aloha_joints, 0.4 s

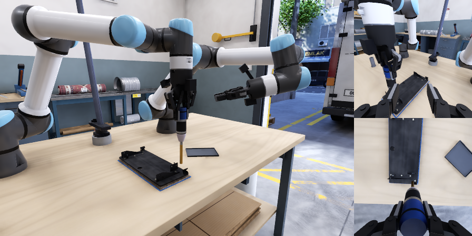R joints 32 28 70 98 89 30, 567 65 242, -1 1 -100, -4 100 1, 35. L joints -6 46 45 18 58 9, 619 219 293, -75 -62 -24, -64 77 0, 50. Camera 1067 -408 379, -72 66 -22, 67 74 0
[-0.112, 0.811, 0.786, 0.315, 1.007, 0.157, 0.59, 0.563, 0.490, 1.225, 1.715, 1.550, 0.525, 0.41]

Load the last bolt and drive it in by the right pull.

[-0.112, 0.811, 0.786, 0.316, 1.007, 0.157, 0.59, 0.496, 0.359, 1.349, 1.705, 1.549, 0.459, 0.30]
